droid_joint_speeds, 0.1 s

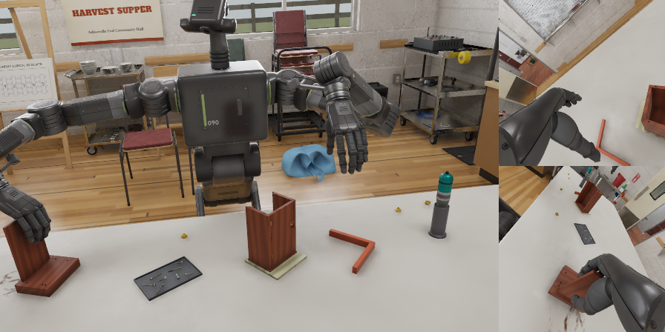R joints 63 83 -63 70 125 -82 -88, 396 -536 119, 0 0 -100, 35 94 0, 34, tips 15 22 124, 21 71 126, 4 71 125, -13 72 121, -27 74 109. L joints 74 48 -40 115 58 -104 46, 494 237 284, 0 0 -100, -100 0 0, 96, tips 15 12 123, 21 -106 124, 4 -106 125, -13 -107 122, -28 -104 102. Torso joints 248. Base. Camera 1331 -71 654, -91 10 -40, 13 99 -5

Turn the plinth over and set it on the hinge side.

[0.12, -0.26, 0.07, -0.40, -0.15, -0.20, -0.05, 0.65, 0.000, 0.000, 0.000, 0.000, 0.000, 0.000, 0.000, 0.000, 0.000, 0.000, 0.000, 0.000, 0.000, 0.000, 0.000, 0.01, 0.00, 0.00, 0.00, 0.00, -0.01, 0.00, 0.00, 0.000, 0.000, 0.000, 0.000, 0.000, 0.000, 0.000, 0.000, 0.000, 0.000, 0.000, 0.000, 0.000, 0.000, 0.000, -0.004, 0.000, 0.000, 0.00]
